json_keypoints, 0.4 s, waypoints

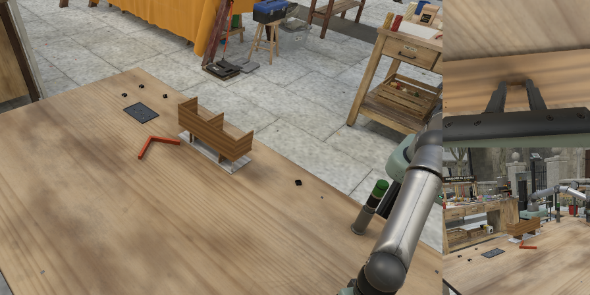R 746 73 789, 0 0 -100, 81 -59 0, 32. Base. Camera 1252 50 1620, -57 -51 -65, -70 71 6
{"arm": {"points": [745.7, 73.6, 908.7, 724.6, 88.9, 788.6, 766.9, 57.8, 788.7]}, "base": [0.0, 0.0, 0.000]}

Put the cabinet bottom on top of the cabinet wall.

{"arm": {"points": [746.1, 73.7, 906.6, 738.0, 79.5, 786.6, 754.5, 67.4, 786.6]}, "base": [0.0, -0.2, 0.000]}
